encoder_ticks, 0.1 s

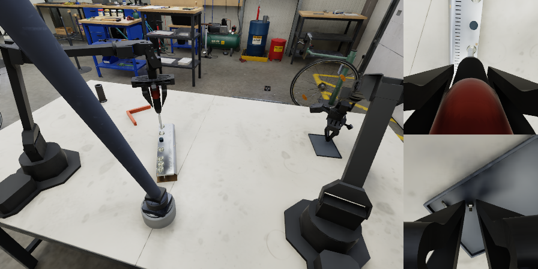R joints -13 30 88 1 63 -81, 516 -569 18, 1 2 -100, -92 39 0, 11. L joints 52 13 80 1 86 75, 323 131 190, 0 -3 -100, -40 92 -2, 35. Camera -310 -211 571, 77 20 -60, 26 -97 1
1903,2385,3046,2065,2760,1129,11,2637,2194,2955,2058,3028,2904,35

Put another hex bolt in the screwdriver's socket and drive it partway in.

1903,2385,3046,2065,2760,1127,21,2637,2194,2955,2058,3029,2904,24
